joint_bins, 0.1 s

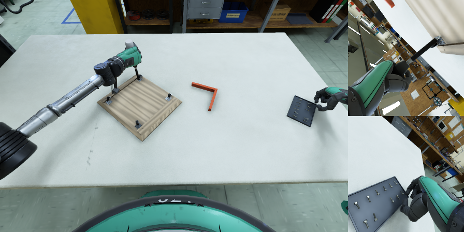R joints 30 58 -19 45 83 -38 -31, 516 -642 26, 8 -1 -100, 98 -16 8, 2, tips 18 35 107, 18 59 108, 6 43 74, -10 40 66, -22 39 60. L joints 47 35 -52 72 -27 -5 -14, 728 197 159, 96 27 -7, -26 96 14, 0, tips 35 -63 103, 20 -37 69, 5 -36 69, -9 -31 64, -21 -30 62. Torso joints 279. Base. Head 0 52. Camera 112 0 560, 54 0 -84, 0 -100 0

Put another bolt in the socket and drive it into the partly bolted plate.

128 128 128 128 128 128 128 4 128 128 128 128 128 128 128 128 128 128 128 128 128 128 128 129 128 127 128 129 127 128 0 128 128 128 128 128 128 128 128 128 128 128 128 128 128 128 128 128 128 128 128 128
